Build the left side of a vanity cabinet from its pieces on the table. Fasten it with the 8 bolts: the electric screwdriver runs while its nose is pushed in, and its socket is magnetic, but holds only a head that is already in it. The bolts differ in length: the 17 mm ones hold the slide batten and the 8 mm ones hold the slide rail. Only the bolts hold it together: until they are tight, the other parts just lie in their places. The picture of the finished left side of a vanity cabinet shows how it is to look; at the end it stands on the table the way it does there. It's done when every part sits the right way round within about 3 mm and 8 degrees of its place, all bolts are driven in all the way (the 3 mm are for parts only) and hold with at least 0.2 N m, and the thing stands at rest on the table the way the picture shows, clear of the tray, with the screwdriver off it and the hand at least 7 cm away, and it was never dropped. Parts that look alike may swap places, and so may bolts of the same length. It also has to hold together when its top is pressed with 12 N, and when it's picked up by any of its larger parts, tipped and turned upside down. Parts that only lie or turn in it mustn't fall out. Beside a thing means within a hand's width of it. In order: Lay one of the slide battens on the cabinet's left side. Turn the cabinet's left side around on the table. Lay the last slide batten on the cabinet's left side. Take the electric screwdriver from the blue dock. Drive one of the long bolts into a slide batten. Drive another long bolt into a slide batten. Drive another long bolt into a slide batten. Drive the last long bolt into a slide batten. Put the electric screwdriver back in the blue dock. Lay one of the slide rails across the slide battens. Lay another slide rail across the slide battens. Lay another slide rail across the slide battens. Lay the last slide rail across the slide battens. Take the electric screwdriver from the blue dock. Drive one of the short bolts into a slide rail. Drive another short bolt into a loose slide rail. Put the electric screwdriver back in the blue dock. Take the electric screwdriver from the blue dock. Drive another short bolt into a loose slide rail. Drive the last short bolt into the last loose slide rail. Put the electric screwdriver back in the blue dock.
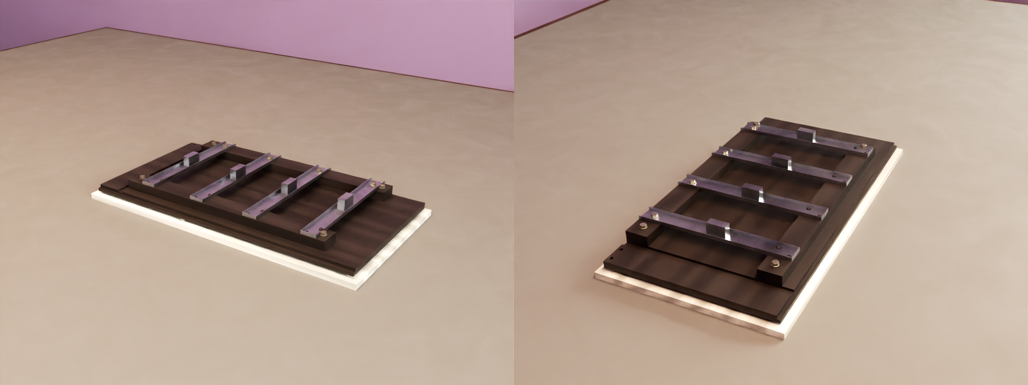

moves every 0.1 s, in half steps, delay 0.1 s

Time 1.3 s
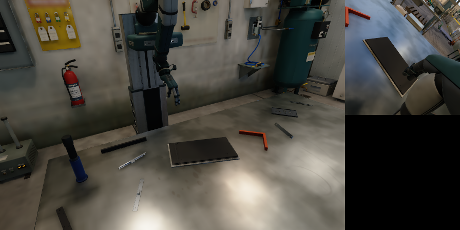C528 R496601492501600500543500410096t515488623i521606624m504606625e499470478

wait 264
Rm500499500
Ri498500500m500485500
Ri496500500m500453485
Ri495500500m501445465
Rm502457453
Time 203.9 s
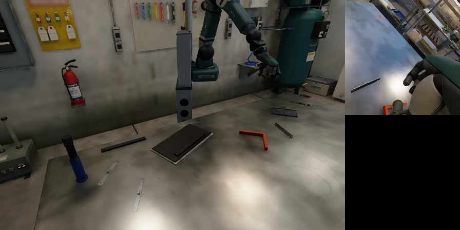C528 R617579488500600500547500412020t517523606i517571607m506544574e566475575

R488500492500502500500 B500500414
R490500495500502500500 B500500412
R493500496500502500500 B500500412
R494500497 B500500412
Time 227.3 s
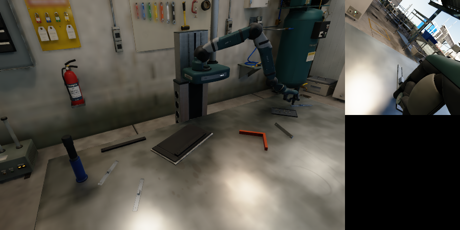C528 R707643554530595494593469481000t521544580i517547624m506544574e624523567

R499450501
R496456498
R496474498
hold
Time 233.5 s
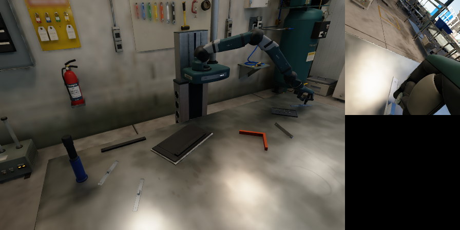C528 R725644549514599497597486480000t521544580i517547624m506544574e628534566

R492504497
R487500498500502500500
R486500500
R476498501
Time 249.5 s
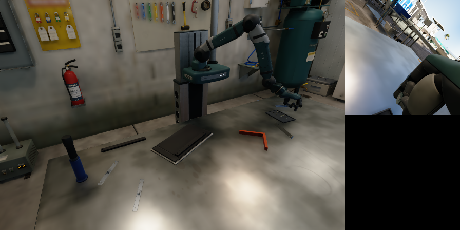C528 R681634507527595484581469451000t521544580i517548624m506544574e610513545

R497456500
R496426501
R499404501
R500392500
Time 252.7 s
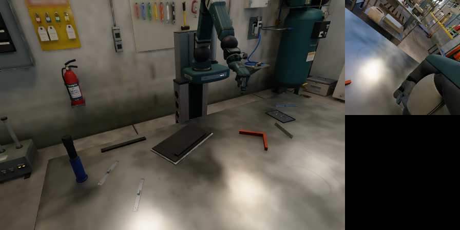C528 R571580455502600491515491401000t521544580i517548624m506544574e551476557

R386498510507524502500
R386496516507524502500
R386496519506524500500
R389496522506524500500
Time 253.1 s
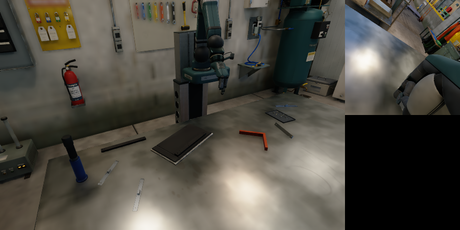C528 R549580458500600495497495400000t521544580i517548624m506544574e547475560

R393494526506524500500
R409496525506520500500
R431498523504514502500
R457500515503508500500
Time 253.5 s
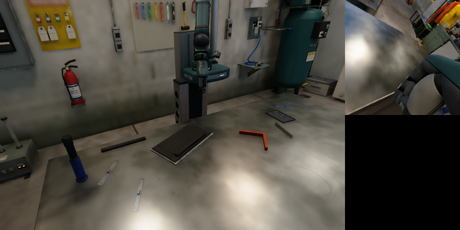C528 R530579463500600499482499402000t521544580i517548624m506544574e544475563

R477500508501504501500
R491500503
R497500500
hold
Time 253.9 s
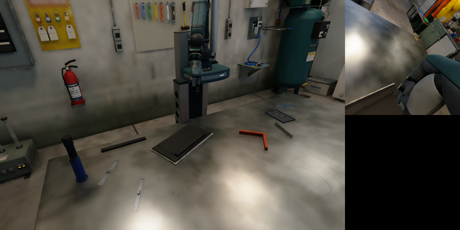C528 R526579464500600500479500402000t521544580i517548624m506544574e544475563

hold
B500500502
R507500499500498500500 B500500508
R516500499500496500500 B500500515
R524500499500494500500 B500500523
R528500498500494500500 B500500529
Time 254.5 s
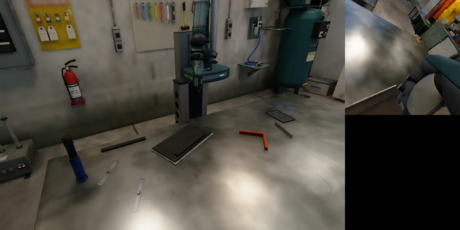C528 R534579464500600500485500401000t521544580i517548624m506544574e545475563

R530500497500494500500 B500500536
R530500500500494500500 B500500542
R530500502500494500500 B500500548
R528498504500494500500 B500500553
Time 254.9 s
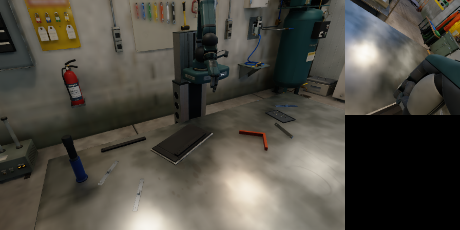C528 R552579464500600500499500400000t521544580i517548624m506544574e550474564

R527500502500494500500 B500500558
R525500504500496500500 B500500564
R527500505500496500500 B500500569
R524500508500496500500 B500500573
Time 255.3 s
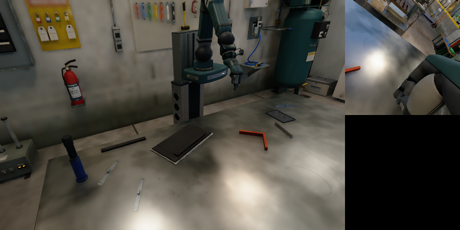C528 R584579470500600500524500403000t521544580i517548624m506544574e557474567

R521500508500496500500 B500500577
R518500508500496500500 B500500580
R515500508500496500500 B500500583
R512500508 B500500584
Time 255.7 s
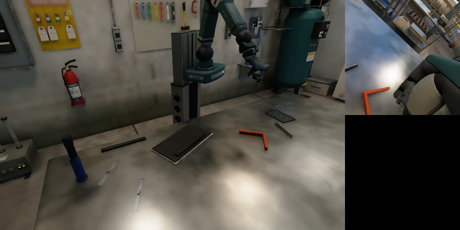C528 R615579486500600500548500412000t521544580i517548624m506544574e563474571

R510500507500498500500 B500500586
R508500506500498500500 B500500587
R507500504500498500500 B500500589
R505500506 B500500589
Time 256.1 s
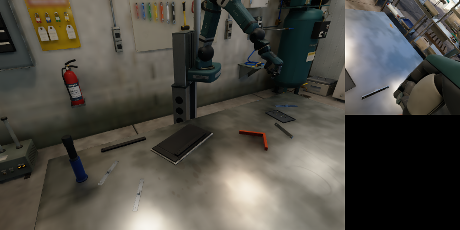C528 R639579506500600500567500426000t521544580i517548624m506544574e569474578

B500500588
R500500500 B500500587
B500500586
R499500496 B500500584
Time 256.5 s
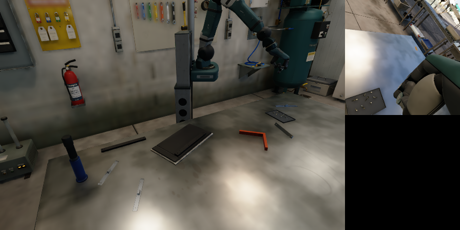C528 R661579537500600500586500448000t521544580i517548624m506544574e573474585

R496498493500502500500 B500500580
R495500491 B500500578
R495500488500504500500 B500500573
R495500486 B500500570
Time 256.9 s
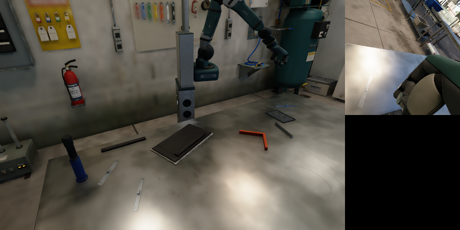C528 R670579561500600500594500465000t521544580i517548624m506544574e574474592

R498500483500504500500 B500500565
R496500481500504500500 B500500560
R497500479500504500500 B500500554
R497500476500504500500 B500500548
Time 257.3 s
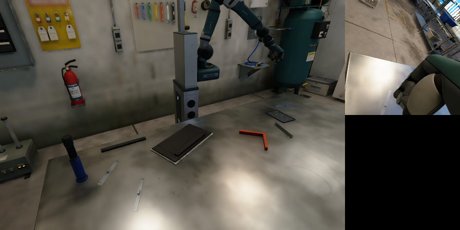C528 R674579582500600500598500480000t521544580i517548624m506544574e575474598

R498500474500506500500 B500500542
R498500474500506500500 B500500536
R500498473500506500500 B500500530
R498498472499506499500 B500500524
